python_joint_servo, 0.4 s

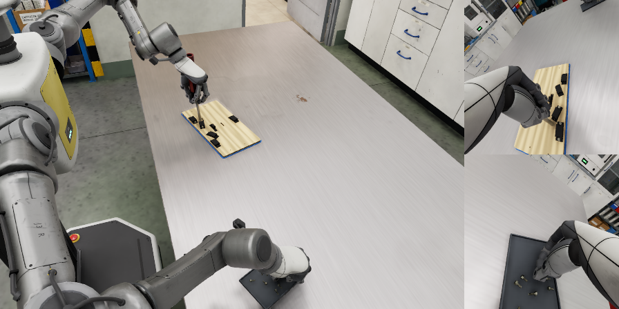R joints 23 86 -49 113 44 -40 59, 578 -486 5, 0 4 -100, 100 -5 0, 0, tips 19 45 122, 20 57 123, 7 48 70, -11 46 62. L joints 78 79 -92 141 51 -45 56, 510 176 119, -4 1 -100, -76 64 4, 0, tips 17 -41 133, 24 -48 131, 8 -66 135, -12 -47 60. Torso joints 615. Base. Camera 327 -848 794, 22 70 -67, 95 -30 0
right.servo_j([0.401, 1.505, -0.849, 1.979, 0.759, -0.690, 1.031])
right.gripper.move(0.000)
right.move_thumb(0.019, 0.045, 0.122)
right.move_index(0.020, 0.057, 0.123)
right.move_middle(0.007, 0.048, 0.070)
right.move_ring(-0.011, 0.046, 0.062)
left.servo_j([1.370, 1.375, -1.597, 2.462, 0.892, -0.792, 0.977])
left.gripper.move(0.000)
left.move_thumb(0.017, -0.041, 0.133)
left.move_index(0.024, -0.048, 0.131)
left.move_middle(0.008, -0.066, 0.135)
left.move_ring(-0.012, -0.047, 0.060)
torso.move(0.615)
base.move(0.000, 0.000, 0.000)

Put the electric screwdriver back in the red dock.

right.servo_j([0.399, 1.503, -0.850, 1.977, 0.758, -0.689, 1.031])
right.move_thumb(0.017, 0.050, 0.121)
right.move_index(0.020, 0.053, 0.121)
left.servo_j([1.385, 1.381, -1.594, 2.466, 0.918, -0.795, 0.969])
left.move_thumb(0.017, -0.079, 0.113)
left.move_index(0.020, -0.037, 0.125)
left.move_middle(0.005, -0.037, 0.117)
left.move_ring(-0.011, -0.046, 0.061)
